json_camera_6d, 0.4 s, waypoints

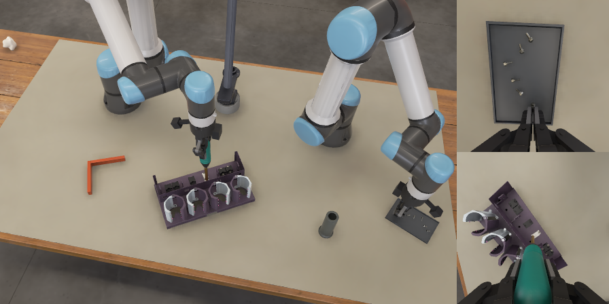R -74 -11 1296, 0 58 82, 27 -78 56, 36. L 562 194 1371, -6 55 83, -60 65 -48, 2. Camera 2011, 0 -59 -81
{"right": {"position": [-0.074, -0.011, 1.296], "rotation": [-0.962, -0.223, 0.157, 0.273, -0.785, 0.557], "gripper": 0.036}, "left": {"position": [0.562, 0.194, 1.371], "rotation": [0.800, 0.524, -0.293, -0.597, 0.646, -0.475], "gripper": 0.002}}

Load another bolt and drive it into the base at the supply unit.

{"right": {"position": [-0.073, -0.009, 1.299], "rotation": [-0.962, -0.220, 0.163, 0.273, -0.785, 0.556], "gripper": 0.026}, "left": {"position": [0.562, 0.196, 1.372], "rotation": [0.800, 0.524, -0.293, -0.597, 0.646, -0.475], "gripper": 0.002}}
